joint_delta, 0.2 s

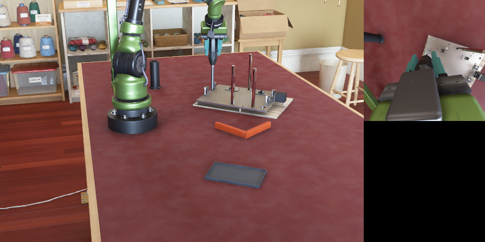R joints -50 11 -28 110 -133 -59 123, 348 232 181, 8 37 -93, 98 -22 0, 37. Camera -162 -1522 617, 20 91 -37, 98 -22 -1

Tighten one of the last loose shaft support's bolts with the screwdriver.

R500501500504499508494484
